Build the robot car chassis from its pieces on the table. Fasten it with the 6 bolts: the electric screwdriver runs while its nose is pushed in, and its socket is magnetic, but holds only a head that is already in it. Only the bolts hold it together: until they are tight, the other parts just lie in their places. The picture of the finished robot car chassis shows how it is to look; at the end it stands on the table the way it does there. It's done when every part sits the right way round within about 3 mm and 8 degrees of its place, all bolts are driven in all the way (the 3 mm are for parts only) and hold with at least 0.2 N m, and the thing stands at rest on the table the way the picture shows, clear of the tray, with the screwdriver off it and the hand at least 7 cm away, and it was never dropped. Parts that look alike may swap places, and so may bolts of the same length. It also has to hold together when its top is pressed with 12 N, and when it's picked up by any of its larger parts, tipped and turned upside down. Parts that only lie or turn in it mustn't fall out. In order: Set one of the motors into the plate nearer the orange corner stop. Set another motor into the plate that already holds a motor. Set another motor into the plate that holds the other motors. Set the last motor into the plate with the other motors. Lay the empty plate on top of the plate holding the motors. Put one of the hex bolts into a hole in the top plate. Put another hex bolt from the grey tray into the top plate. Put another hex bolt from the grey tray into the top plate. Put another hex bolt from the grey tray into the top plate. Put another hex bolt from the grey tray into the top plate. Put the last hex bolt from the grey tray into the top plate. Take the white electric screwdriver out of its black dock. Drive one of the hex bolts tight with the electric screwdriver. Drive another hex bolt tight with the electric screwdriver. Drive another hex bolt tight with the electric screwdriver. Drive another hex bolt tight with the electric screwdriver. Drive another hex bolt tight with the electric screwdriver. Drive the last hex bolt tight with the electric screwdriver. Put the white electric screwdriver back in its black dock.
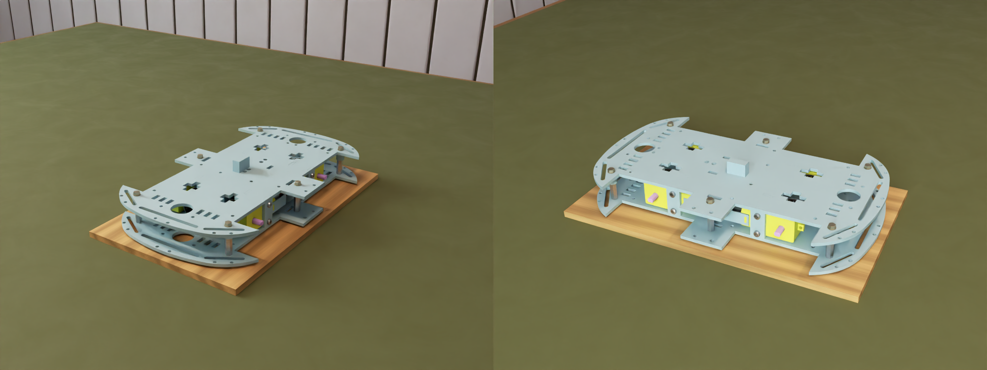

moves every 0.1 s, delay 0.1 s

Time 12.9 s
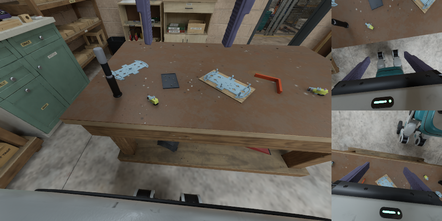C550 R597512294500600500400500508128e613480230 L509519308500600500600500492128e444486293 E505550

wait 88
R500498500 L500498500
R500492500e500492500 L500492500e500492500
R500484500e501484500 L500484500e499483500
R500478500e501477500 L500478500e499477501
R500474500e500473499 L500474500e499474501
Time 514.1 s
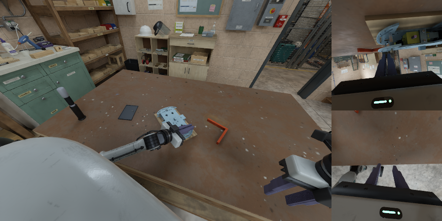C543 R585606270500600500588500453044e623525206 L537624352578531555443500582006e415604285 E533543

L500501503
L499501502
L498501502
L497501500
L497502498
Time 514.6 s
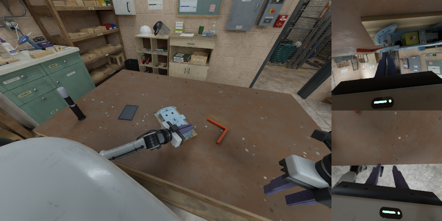C543 R585606270500600500588500453044e623525207 L537625353578530555443500582006e415603286 E533543

L499502497
L501502497
L502502499
L502502500
L501502501
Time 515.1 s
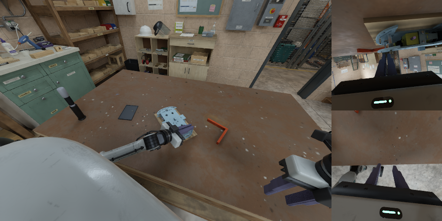C543 R585606270500600500588500453044e623525207 L537625353578530555443500582006e415604285 E533543

hold
hold
hold
hold
hold
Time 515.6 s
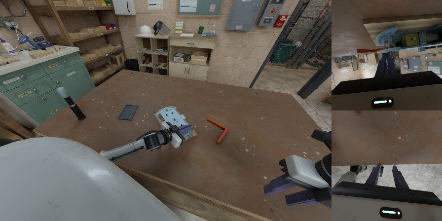C543 R585606270500600500588500453044e623525206 L537625353578531555443500582006e415603286 E533543

Le485468550
hold
hold
hold
hold
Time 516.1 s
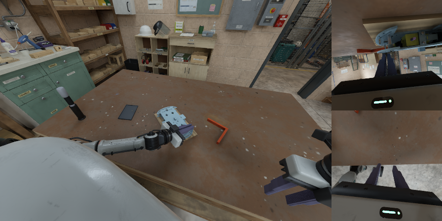C543 R585606270500600500588500453044e623525206 L537625353578531555443500582006e412595298 E533543

hold
hold
hold
hold
hold
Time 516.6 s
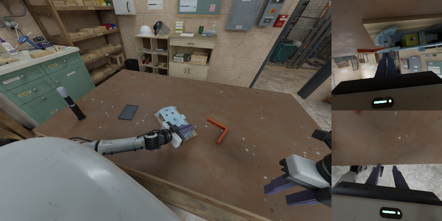C543 R585606270500600500588500453044e623525206 L537625353578531555443500582006e412595298 E533543

hold
hold
hold
hold
hold
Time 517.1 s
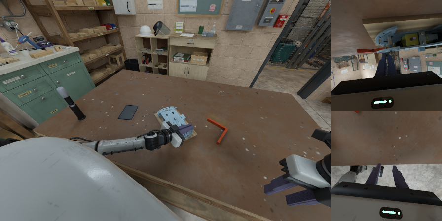C543 R585606270500600500588500453044e623525206 L537625353578531555443500582006e412595298 E533543

hold
hold
hold
hold
hold
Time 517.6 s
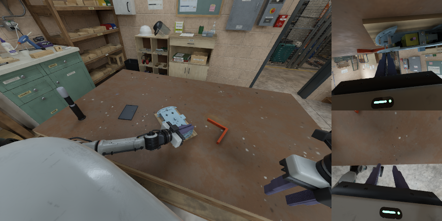C543 R585606270500600500588500453044e623525206 L537625353578531555443500582006e412595298 E533543

hold
hold
hold
hold
hold
